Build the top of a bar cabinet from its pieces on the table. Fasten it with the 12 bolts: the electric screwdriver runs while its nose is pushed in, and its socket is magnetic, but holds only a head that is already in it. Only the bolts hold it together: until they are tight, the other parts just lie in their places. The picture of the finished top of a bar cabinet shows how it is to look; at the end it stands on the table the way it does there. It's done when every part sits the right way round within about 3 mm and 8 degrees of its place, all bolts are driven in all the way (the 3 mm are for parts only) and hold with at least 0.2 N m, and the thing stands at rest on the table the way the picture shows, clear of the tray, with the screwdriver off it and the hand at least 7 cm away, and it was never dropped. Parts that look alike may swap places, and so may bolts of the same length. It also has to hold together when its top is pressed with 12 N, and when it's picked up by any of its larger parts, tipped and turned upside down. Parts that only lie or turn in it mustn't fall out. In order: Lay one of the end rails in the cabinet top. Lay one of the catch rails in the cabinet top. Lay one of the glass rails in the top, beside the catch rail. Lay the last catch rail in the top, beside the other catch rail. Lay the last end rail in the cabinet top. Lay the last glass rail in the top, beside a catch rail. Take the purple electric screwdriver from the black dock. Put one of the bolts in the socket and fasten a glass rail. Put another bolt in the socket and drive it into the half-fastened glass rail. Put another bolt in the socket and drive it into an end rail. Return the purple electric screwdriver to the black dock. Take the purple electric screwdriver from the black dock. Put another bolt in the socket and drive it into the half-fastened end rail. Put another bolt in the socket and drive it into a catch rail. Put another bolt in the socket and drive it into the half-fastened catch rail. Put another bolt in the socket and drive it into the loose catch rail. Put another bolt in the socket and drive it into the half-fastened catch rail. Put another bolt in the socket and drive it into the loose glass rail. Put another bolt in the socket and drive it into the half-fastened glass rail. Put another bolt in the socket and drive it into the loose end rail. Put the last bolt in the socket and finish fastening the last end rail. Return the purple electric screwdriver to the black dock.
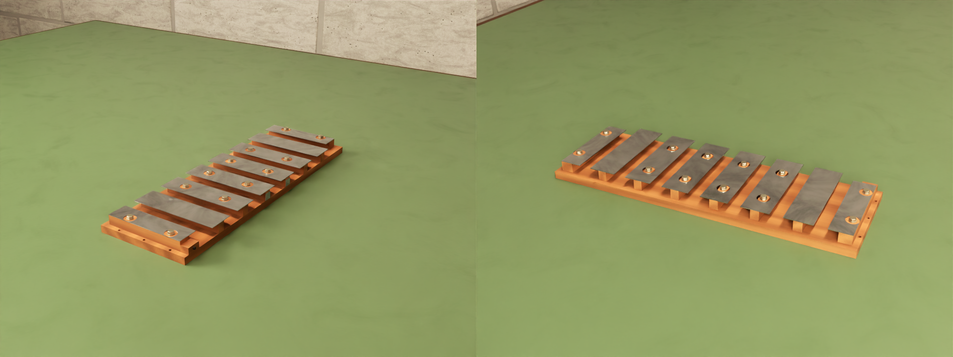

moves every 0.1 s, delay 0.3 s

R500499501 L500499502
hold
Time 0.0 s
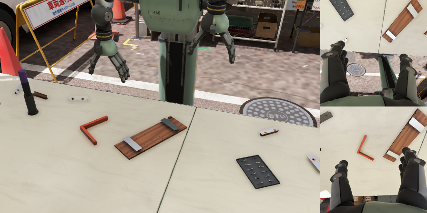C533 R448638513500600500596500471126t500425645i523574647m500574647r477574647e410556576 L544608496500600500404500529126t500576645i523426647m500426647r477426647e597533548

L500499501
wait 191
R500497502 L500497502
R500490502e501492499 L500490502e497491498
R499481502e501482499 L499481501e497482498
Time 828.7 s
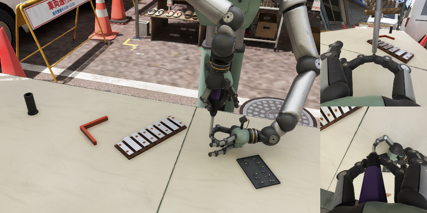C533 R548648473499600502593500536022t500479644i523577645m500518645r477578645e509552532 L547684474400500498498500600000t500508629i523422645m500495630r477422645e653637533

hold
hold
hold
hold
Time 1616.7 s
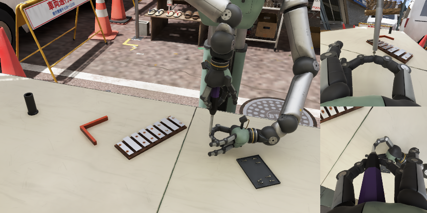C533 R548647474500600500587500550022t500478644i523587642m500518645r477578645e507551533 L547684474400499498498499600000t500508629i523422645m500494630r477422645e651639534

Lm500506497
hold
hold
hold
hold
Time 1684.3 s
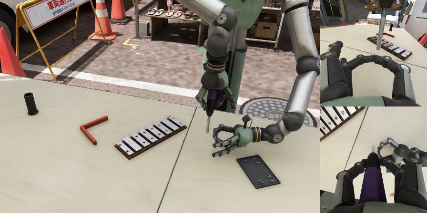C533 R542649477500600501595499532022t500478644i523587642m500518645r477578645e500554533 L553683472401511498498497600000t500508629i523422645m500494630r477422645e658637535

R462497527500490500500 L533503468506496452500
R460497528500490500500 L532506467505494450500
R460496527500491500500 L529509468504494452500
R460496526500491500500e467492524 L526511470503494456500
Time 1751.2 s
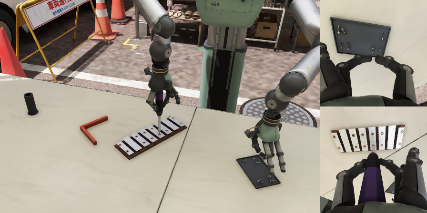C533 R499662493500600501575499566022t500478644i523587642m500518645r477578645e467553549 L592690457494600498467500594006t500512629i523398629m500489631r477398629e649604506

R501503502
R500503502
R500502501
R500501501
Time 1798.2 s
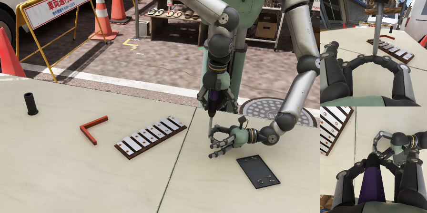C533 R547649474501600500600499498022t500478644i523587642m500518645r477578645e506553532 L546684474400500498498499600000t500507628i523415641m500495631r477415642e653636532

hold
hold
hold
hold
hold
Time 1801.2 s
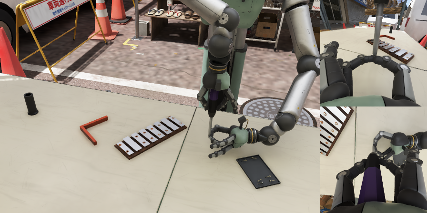C533 R547649474501600500600500498022t500478644i523587642m500518645r477578645e506553532 L546684474400500498498499600000t500507628i523415641m500495631r477415642e653636532

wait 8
R500497502
R500495502
R500495502500498500500
R499496501500495500500
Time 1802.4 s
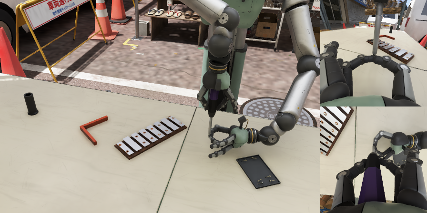C533 R547649474501600500600499498022t500478644i523587642m500518645r477578645e506553532 L546684474400500498498499600000t500507628i523415641m500495631r477415642e653636532

R499497501500493501500
R500498502500492501500
R500499502500495500500
hold
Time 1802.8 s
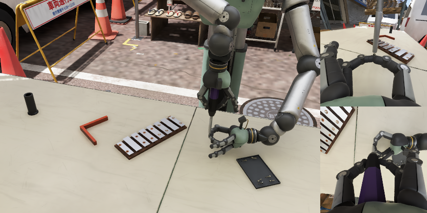C533 R547648474500600501600500503022t500478644i523587642m500518645r477578645e506552532 L546684474400500498498499600000t500507628i523415641m500495631r477415642e653636532

hold
R499498502
hold
hold
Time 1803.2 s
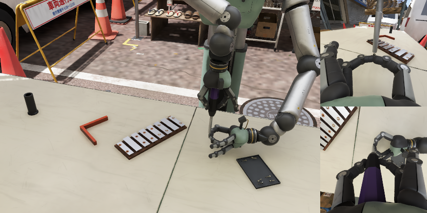C533 R547648474500600501600500509022t500478644i523587642m500518645r477578645e507552532 L546684474400500498498499600000t500507628i523415641m500495631r477415642e653636532

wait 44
R499499502
R499501502
R499502502
R499503502
R499502501
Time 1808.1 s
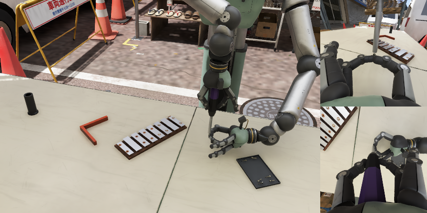C533 R547649474500600501600500509022t500478644i523587642m500518645r477578645e507552532 L546684474400500498498499600000t500507628i523415641m500495631r477415642e653636532

hold
Lt500499500i500502501m500507494r500502501
Li500504502r500503501
Li500505503r500504502
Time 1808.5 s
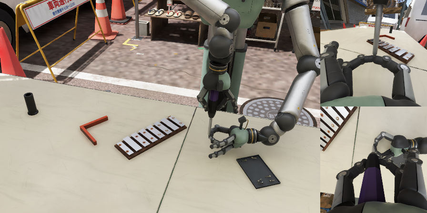C533 R547650473500600501600500509022t500478644i523587642m500518645r477578645e507553532 L546684474400500498498499600000t500507628i523415641m500495631r477415642e653636532

Li500504503r500504502
Li500503502r500504502
Li500503501
Li500501500
Li500501500r500502501
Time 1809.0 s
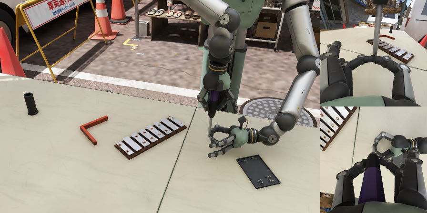C533 R547650473500600501600500509022t500478644i523587642m500518645r477578645e507553532 L546684474400500498498499600000t500507628i523420644m500495631r477419644e653636532

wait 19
R499498503
R499496503
hold
hold
hold
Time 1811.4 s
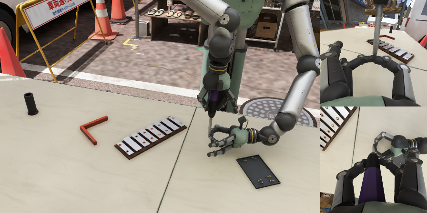C533 R547650474500600501600500509022t500478644i523587642m500518645r477578645e507553532 L546684474400500498498499600000t500507628i523422645m500495631r477423645e653636532

hold
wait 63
R498498503500499500500 L502499501
R494498506500497500500 L507499500500500498500
R487497510500495500500 L515497496501500493500
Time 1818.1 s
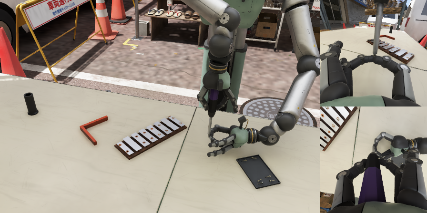C533 R547649474500600501600500509022t500478644i523587642m500518645r477578645e507552532 L546684474400500498498499600000t500507628i523422645m500495631r477423645e653636532

R479497515500493500500 L523493490502500484500
R471497519500490500500e471491510 L529492483504499474500
R465497523500488499500 L532496476506498463500
R462497525500487499500 L533501470507497456500t500497499m500505497
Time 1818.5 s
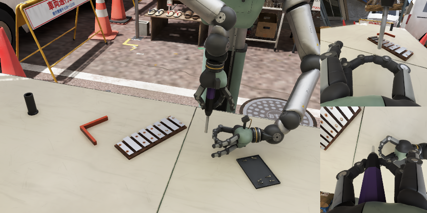C533 R541649477499600501599500516022t500478644i523587642m500518645r477578645e500551534 L553683471401513498498498600000t500507628i523422645m500495631r477423645e661633531

R459497526500487500500 L534503466506495451500
R461496526500487500500e468489521 L533506467505494451500
R462497527500487500500 L532507467504493452500m500506497e443455456
R464497526500487500500 L528510472503494457500t500497498
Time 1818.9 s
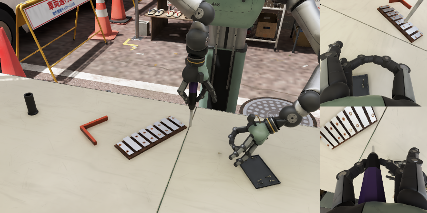C533 R527648486500600500595500533022t500478644i523587642m500518645r477578645e487547539 L566684461421561498490491599000t500506628i523422645m500495630r477423645e667621523

R464497525500487500500 L521512478501495466500
R464497526500487500500 L514516487500496475500
R470497523500489500500 L507519495500498485500
R476498519500491500500 L502519500500499493500
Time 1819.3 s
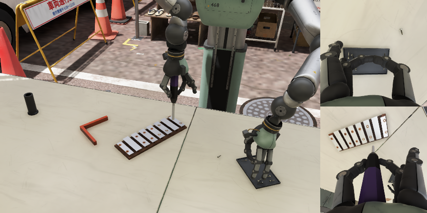C533 R511648496500600500586500551022t500478644i523587642m500518645r477578645e472543549 L581690447475597498476495597000t500506628i523422645m500495631r477423645e647604506

R484499513500494500500e487506511 L501515502
R490499508501496501500 L501510502
R497499504
hold
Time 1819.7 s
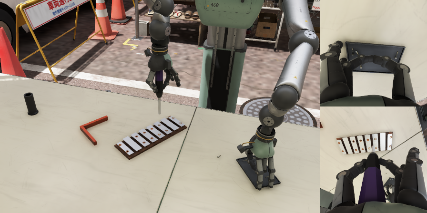C533 R498647505501600500577500564022t500478644i523587642m500518645r477578645e461542560 L584698444493600499472499596000t500506628i523422645m500495631r477423645e626601503

hold
hold
hold
hold
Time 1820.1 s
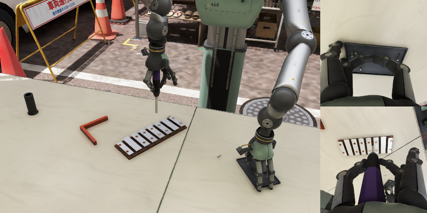C533 R496648506500600500575500566022t500478644i523587642m500518645r477578645e458543561 L584699444495600498471501596000t500506628i523422645m500495631r477422645e624601504

L501501503501501501500
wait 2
L500501504
L500502504
L500503504
L501499502500500500500
L501498502501500501500
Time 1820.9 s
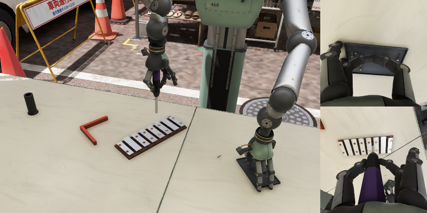C533 R496648506500600501575500566022t500478644i523587642m500518645r477578645e458543561 L584699444495600497472501596000t500506628i523422645m500495631r477422645e625602504

L501499503
L500499503501501501500
hold
hold
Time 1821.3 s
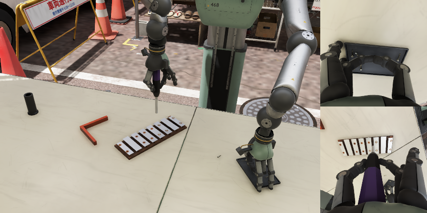C533 R496648506500600501575500566022t500478644i523587642m500518645r477578645e458543561 L584699444495600497471501596000t500506628i523422645m500495631r477422645e625602504

hold
hold
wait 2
L500499504i500499500r500499500
L500499504501501501500t500500499i500491496m500502498r500495498
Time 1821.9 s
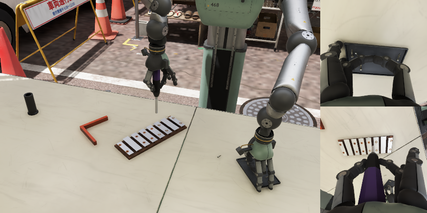C533 R496648506500600501575500566022t500478644i523587642m500518645r477578645e458543561 L584699444495600497472501596000t500506628i523422645m500495631r477422645e625602504

Lt500504500i500486492m500497499r500485492
Lt500506501i500479486m500494500r500482488
Li500483487r500482487
Li500490492
Lt500502500i500495496
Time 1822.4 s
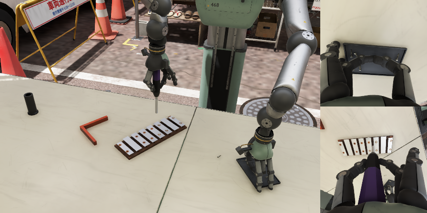C533 R496648506500600501575500566022t500478644i523587642m500518645r477578645e458543561 L584699444494600498472500596000t500507628i523415642m500495630r477416643e625602504

Li500498499m500499500
hold
L501496502r500499499
Rt500524489 L501491502
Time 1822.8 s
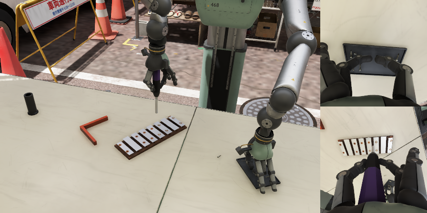C533 R496648506500600501575500566022t500478644i523587642m500518645r477578645e458543561 L584699444494600498472500596005t500512629i523398629m500490631r477398630e625602504

L501485502
L501481503
Rt500523490 L501480503
L501482503
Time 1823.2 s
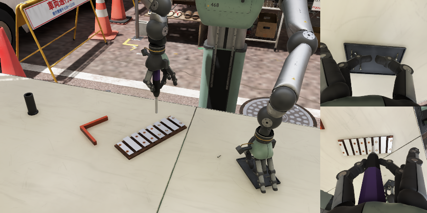C533 R496648506500600501575500566022t500478644i523587642m500518645r477578645e458543561 L584697444494600498472500596006t500512629i523398629m500489631r477398630e627600503

L500487502
L501492501
L500495501
hold
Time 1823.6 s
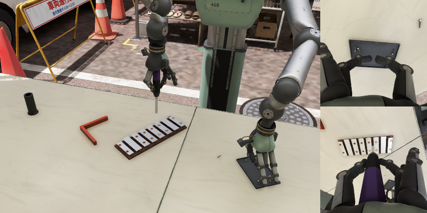C533 R496648506500600501575500566022t500478644i523587642m500518645r477578645e458543561 L584689444494600498472500596006t500512629i523398629m500489631r477399630e630598502

hold
hold
hold
hold
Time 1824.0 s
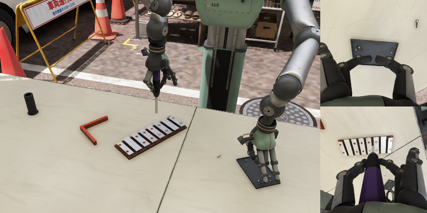C533 R496648506500600501575500566022t500478644i523587642m500518645r477578645e458543561 L584688444494600498472500596006t500512629i523398629m500489631r477399630e630598502

L501499502
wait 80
L500499503500505500500
L498498504499512500500
L496496505499522500500
L495496507499532499500
L494497509498542498500
L494497510498549498500
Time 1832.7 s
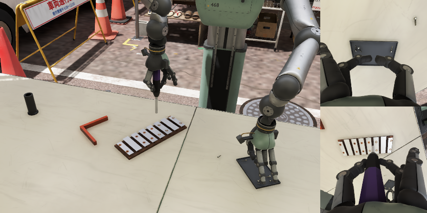C533 R496648506500600501575500566022t500478644i523587642m500518645r477578645e458543561 L583688445494600498485501599006t500512629i523398629m500489631r477399630e630597502

L494497509498552499500
L493499510498553499500e494490498
L493499510498553499500
L493498509498553499500
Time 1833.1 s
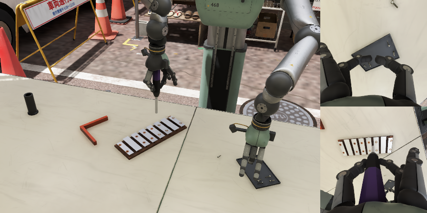C533 R496648506500600501575500566022t500478644i523587642m500518645r477578645e458543561 L580687448496600499541502591006t500512629i523398629m500489631r477399630e629595501

L493499508498552498500
L494499508498553498500
L493498508498554499500
L493498510499553499500
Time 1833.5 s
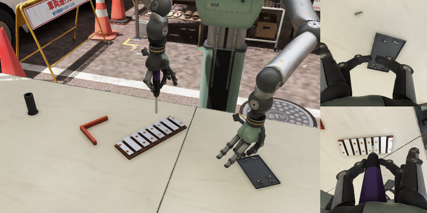C533 R496648506500600501575500566022t500478644i523587642m500518645r477578645e458543561 L577687451496600499594503534006t500512629i523398629m500489631r477399630e629591500

L494498510499552499500
L495498509499553499500e492487499
L495499509499553499500
L494498509499554499500
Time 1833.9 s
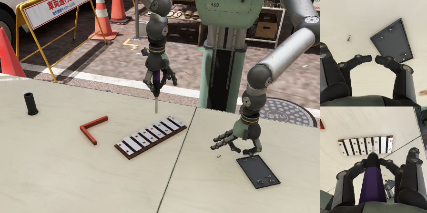C533 R496648506500600501575500566022t500478644i523587642m500518645r477578645e458543561 L573686455498600499584501445006t500512629i523398629m500489631r477399630e626586499

L494498509499553499500
L494498508499552499500
L495498508499553499500
L495498508499553500500e490485500
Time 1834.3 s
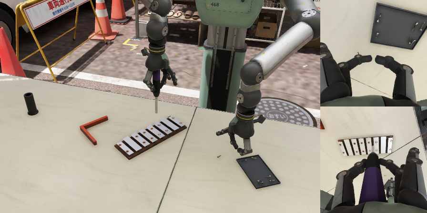C533 R496648506500600501575500566022t500478644i523587642m500518645r477578645e458543561 L570686458499600499518499402006t500512629i523398629m500489631r477399630e624580499

L494499508499553500500
L493498508499553499500e489491501
L494498508499553499500e491497501
L494499509500553499500e493500501
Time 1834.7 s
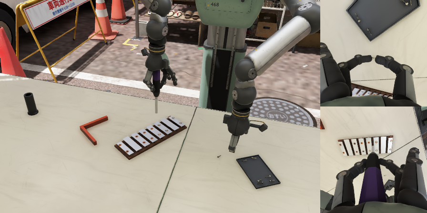C533 R496648506500600501575500566022t500478644i523587642m500518645r477578645e458542561 L567686461499600498441498419006t500512629i523398629m500489631r477399630e621574499

L494499509500553500500e493501501
L495501510500553500500e493502501
Re502500497 L494498507500551500500e491499502
L494503509500550499500e491506502
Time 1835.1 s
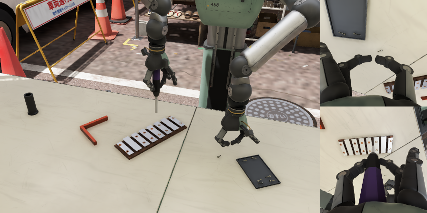C533 R496648506500600501575500566022t500478644i523587642m500518645r477578645e458543561 L564686464499600499401499487006t500512629i523398630m500489631r477399630e618572499

L494503507500542500500
L496503505500532500500
L499505504500521500500
L499505502500511500500
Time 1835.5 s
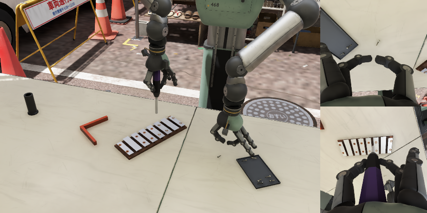C533 R496648506500600500575500566022t500478644i523587642m500518645r477578645e458543562 L561687468499600500420499560006t500512629i523398630m500489631r477399630e615572500

L500503501500504500500
L501501501
hold
hold
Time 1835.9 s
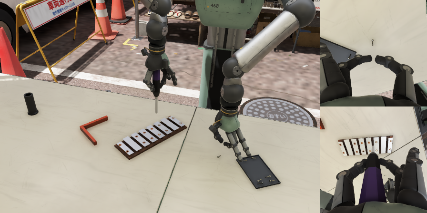C533 R496648506500600500575500566022t500478644i523587642m500518645r477578645e458543562 L559689469499600501439499579006t500512629i523398630m500489631r477399630e613572500

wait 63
L501501500499501500500
L500505499499503501500
L499511498498505501500
L498517496497507502500
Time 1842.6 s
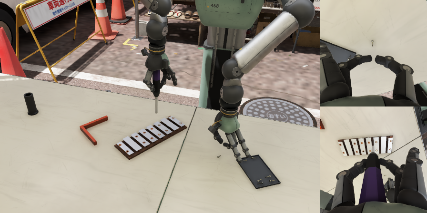C533 R496648506500600501575500566022t500478644i523587642m500518645r477578645e458543562 L559689468499600501439499579006t500512629i523398630m500489631r477399630e613572500

L497520495497508502500
L498519495497507502500
L499515497497505501500
L500509500
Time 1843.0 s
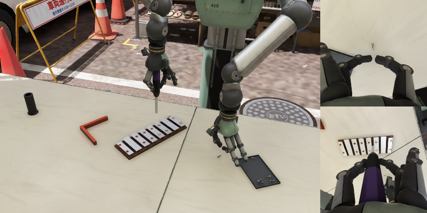C533 R496648506500600501575500566022t500478644i523587642m500518645r477578645e458543562 L558695467497600497447501585006t500512629i523398630m500489631r477399630e611577501

L501505502
L501503501
L501503501
L502502501
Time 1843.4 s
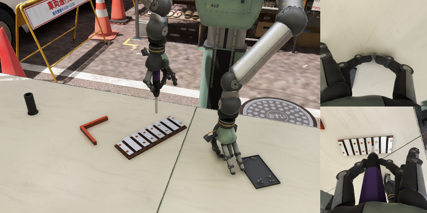C533 R496648506500600501575500566022t500478644i523587642m500518645r477578645e458543562 L558702465496600495452502588006t500512629i523398630m500489631r477399630e609581502

L503502501
Lt500497500m500503500
L502501502t500496501m500505501
hold
